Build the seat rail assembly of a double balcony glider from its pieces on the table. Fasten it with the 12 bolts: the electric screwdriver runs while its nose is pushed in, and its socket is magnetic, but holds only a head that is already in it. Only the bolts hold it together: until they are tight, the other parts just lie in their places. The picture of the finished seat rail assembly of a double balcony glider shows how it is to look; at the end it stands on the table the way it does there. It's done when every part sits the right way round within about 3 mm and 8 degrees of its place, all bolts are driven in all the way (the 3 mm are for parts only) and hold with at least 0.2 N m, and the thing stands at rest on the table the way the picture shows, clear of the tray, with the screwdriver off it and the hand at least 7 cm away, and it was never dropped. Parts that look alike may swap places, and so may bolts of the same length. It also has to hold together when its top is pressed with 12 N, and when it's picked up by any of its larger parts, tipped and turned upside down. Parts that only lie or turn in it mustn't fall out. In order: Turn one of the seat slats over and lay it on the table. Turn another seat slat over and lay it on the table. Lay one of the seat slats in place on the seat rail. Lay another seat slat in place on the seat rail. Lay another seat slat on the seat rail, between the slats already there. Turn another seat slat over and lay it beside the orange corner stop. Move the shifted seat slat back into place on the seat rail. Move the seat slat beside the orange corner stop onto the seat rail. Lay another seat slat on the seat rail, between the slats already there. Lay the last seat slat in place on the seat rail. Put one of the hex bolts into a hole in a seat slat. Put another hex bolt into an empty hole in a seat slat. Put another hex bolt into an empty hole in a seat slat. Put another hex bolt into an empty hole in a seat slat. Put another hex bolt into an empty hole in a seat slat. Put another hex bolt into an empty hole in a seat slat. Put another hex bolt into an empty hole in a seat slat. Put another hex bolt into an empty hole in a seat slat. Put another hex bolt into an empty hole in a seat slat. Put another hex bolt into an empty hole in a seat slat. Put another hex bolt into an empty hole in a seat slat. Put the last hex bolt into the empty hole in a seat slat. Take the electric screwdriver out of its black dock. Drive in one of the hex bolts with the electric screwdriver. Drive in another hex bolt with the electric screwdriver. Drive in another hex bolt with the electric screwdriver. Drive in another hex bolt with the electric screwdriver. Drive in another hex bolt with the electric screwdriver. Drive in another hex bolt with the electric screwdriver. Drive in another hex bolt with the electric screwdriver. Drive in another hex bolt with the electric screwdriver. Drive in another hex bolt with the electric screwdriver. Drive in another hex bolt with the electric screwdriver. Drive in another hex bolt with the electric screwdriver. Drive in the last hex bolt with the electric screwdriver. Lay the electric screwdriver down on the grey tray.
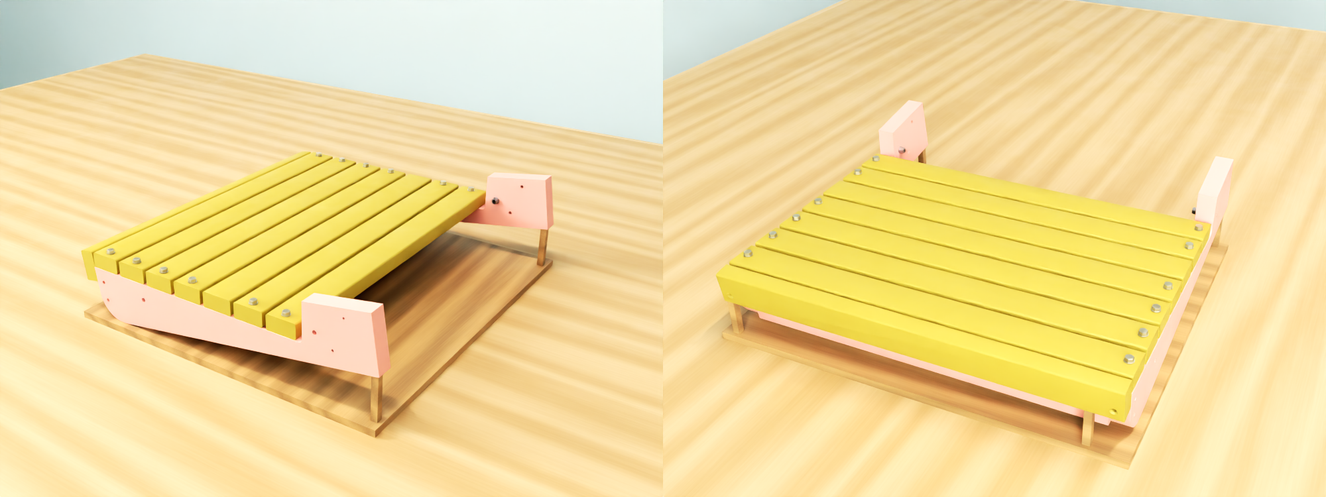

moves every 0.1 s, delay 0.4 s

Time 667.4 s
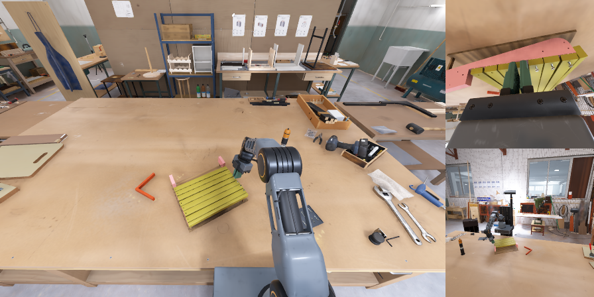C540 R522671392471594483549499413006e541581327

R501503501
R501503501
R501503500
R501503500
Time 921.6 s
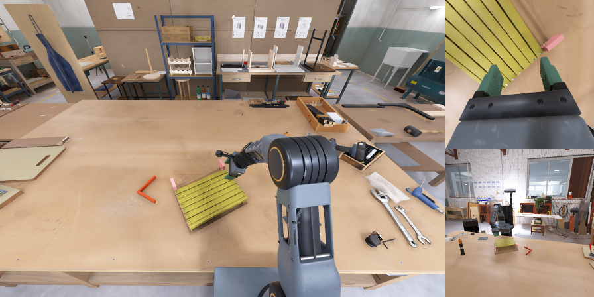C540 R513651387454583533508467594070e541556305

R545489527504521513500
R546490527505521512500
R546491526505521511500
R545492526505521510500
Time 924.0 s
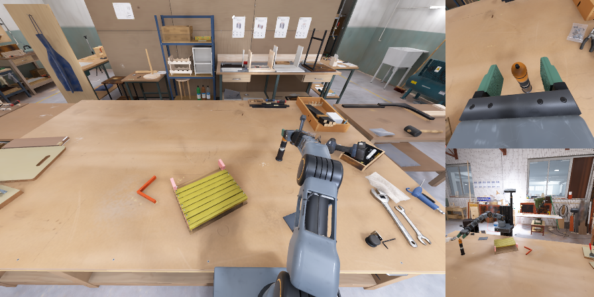C540 R602637447505537593600501495070e572590327

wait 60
R500500500500500500486
R500502502
R499506505
R498512509
R498516512
R498517513
R499516512500499500500
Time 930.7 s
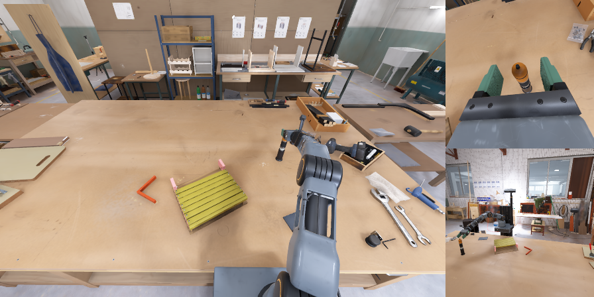C540 R602637448505537593600500495070e572590327

R500514509
R500513507500500500500
R500509505
R500507503
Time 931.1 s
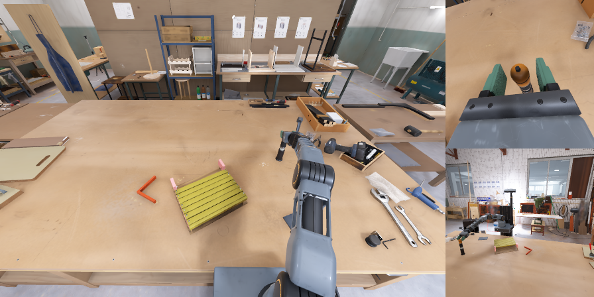C540 R601644453505537593600500495056e572602331

hold
R500501501
hold
hold
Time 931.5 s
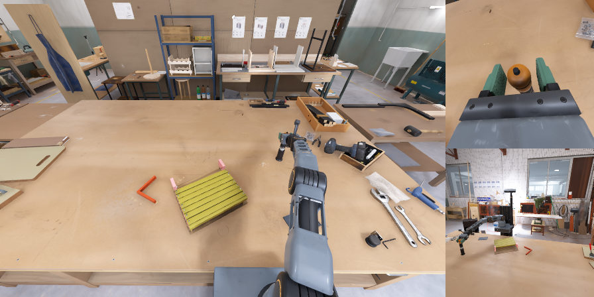C540 R601649456504538593600500495056e572610332

hold
hold
hold
hold
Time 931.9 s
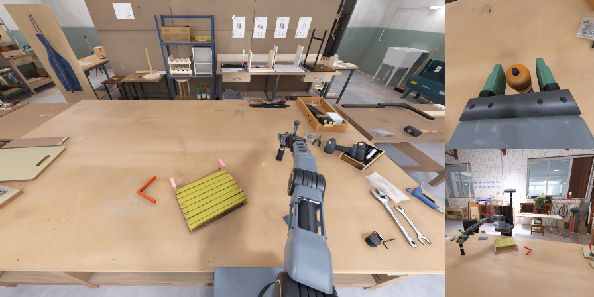C540 R601650456504538593600500495056e572611332

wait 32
R500500500500500500460
R500500500500500500460
R500500500500500500460
hold
hold
hold
hold
hold
R500500499500500500460
R500500499500500500460
R500500500
hold
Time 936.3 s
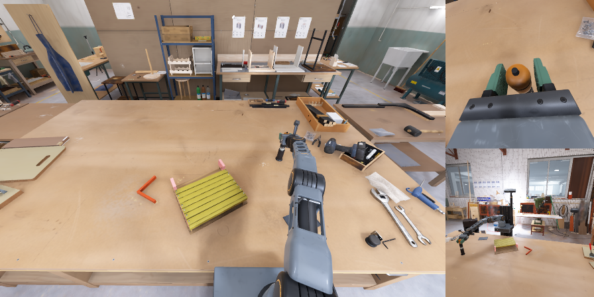C540 R601650456504538593600500495039e572611332

hold
hold
R500499500
R500498500
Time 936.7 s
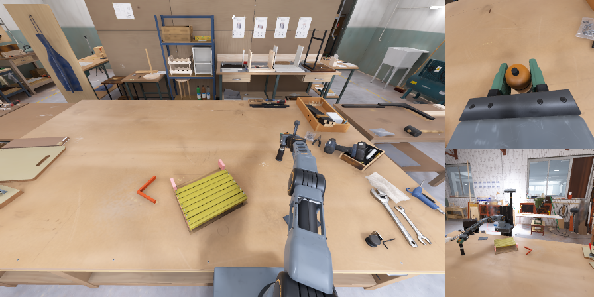C540 R601650456504538593600500495035e572611332

R500494500
R500490500
R500484499
R500480499
R500477499
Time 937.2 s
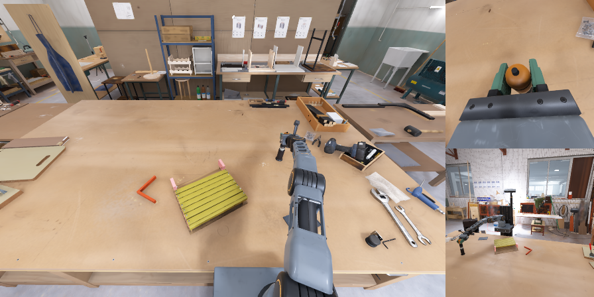C540 R601649456504538592600500495035e572610332

R500476499
R500475500
R500475500
R499476500
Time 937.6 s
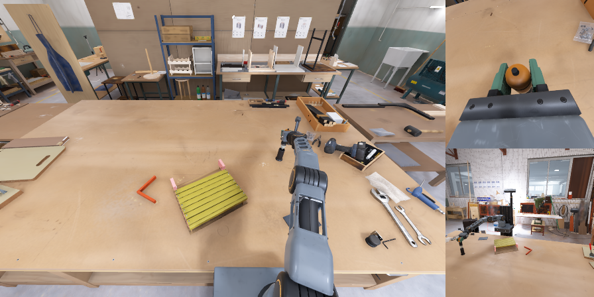C540 R601642456504538593600500495035e571605331

R500476500
R500480500
R500486500
R500492500
